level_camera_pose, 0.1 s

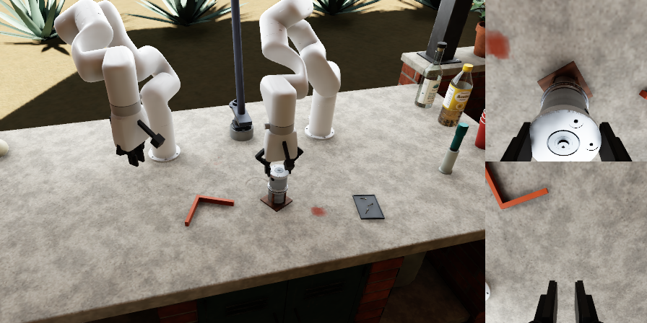R -297 660 891, 0 100 0, -50 0 -87, 17. L 119 786 997, 1 100 -1, -98 1 -21, 62. Camera 930, 0 61 80, 100 0 0
R426665473500600500450500413017 L530696499501600499402501479062

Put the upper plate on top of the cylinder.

L530697499501600499402500479077
